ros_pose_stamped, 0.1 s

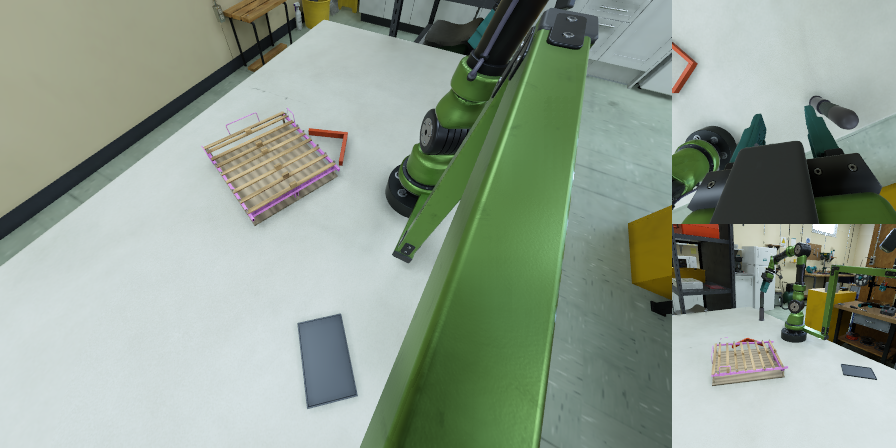R 24 -330 257, 33 -9 -94, -30 -95 -2, 55. Camera 12 444 528, 23 -41 -88, -87 -49 0
pose: {position: {x: 0.0240, y: -0.3304, z: 0.2566}, orientation: {x: 0.974, y: -0.151, z: 0.170, w: 0.018}}
gripper: {position: 0.0545}

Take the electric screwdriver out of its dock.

pose: {position: {x: -0.0219, y: -0.3360, z: 0.2521}, orientation: {x: 0.974, y: -0.149, z: 0.170, w: 0.020}}
